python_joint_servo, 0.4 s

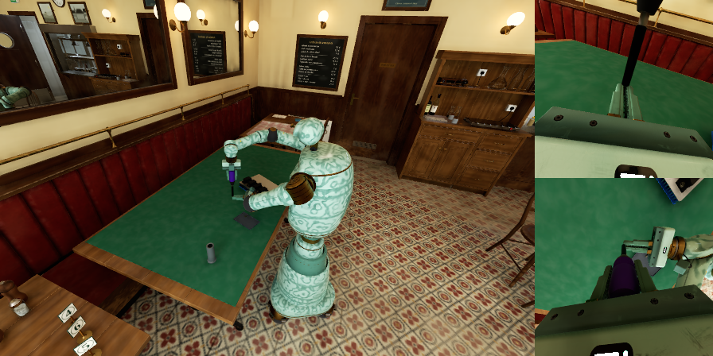R joints 107 3 -104 65 -105 98 -91, 547 1 255, 1 0 -100, -87 -50 -1, 37. L joints 63 -3 -113 73 27 -127 -16, 538 -2 102, 96 25 -10, 25 -97 0, 4. Torso joints 329. Base. Camera -81 1052 996, 30 -80 -52, -93 -37 4
right.servo_j([1.875, 0.057, -1.821, 1.136, -1.835, 1.713, -1.580])
right.gripper.move(0.037)
left.servo_j([1.106, -0.057, -1.979, 1.279, 0.473, -2.210, -0.286])
left.gripper.move(0.004)
torso.move(0.329)
base.move(0.000, 0.000, 0.000)

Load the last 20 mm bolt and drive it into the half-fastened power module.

right.servo_j([1.869, 0.056, -1.822, 1.134, -1.834, 1.713, -1.580])
right.gripper.move(0.027)
left.servo_j([1.103, -0.062, -1.974, 1.268, 0.476, -2.219, -0.290])
left.gripper.move(0.020)
